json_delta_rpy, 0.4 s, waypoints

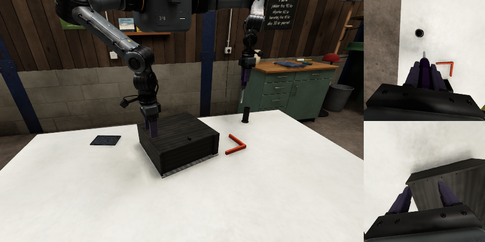R 430 -367 207, 0 0 -100, -98 19 0, 68. L 414 268 314, 0 0 -100, 91 -42 0, 27. Base. Camera 1021 -642 581, -71 53 -46, 60 80 -2

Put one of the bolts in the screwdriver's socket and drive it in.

{"right": {"position": {"x": -0.3, "y": -1.7, "z": 0.4}}, "left": {"position": {"x": -0.3, "y": -1.7, "z": 0.3}, "grip": 0.00}, "base": {"forward": -33.9, "left": -101.1, "turn_left": -6.8}}
